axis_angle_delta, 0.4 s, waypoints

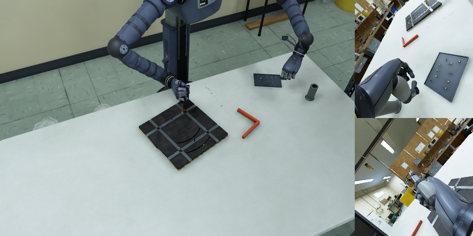R 415 -325 205, 83 54 13, 52 -83 18, 0, tips 67 95 80, 22 35 69, 5 30 60, -11 27 56, -28 41 72. L 557 189 72, 0 0 -100, -22 98 0, 1, tips 17 -35 106, 18 -59 108, 7 -44 74, -10 -40 66, -21 -39 60. Base. Camera 1246 -1119 1369, -49 41 -77, 64 77 0

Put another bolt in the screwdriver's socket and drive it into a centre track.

right position: 0.0 0.0 -0.5; rotation: -0.60 0.80 0.02 0.3; thumb: -0.3 0.1 0.0; index: 0.0 0.1 -0.3; middle: 0.0 0.2 -0.1; ring: -0.1 0.2 -0.2; little: 0.0 0.0 -0.2
left position: 0.0 0.0 0.0; gripper: 0.1; thumb: 0.1 0.0 0.0; middle: 0.0 0.0 0.0; little: 0.0 0.0 -0.1
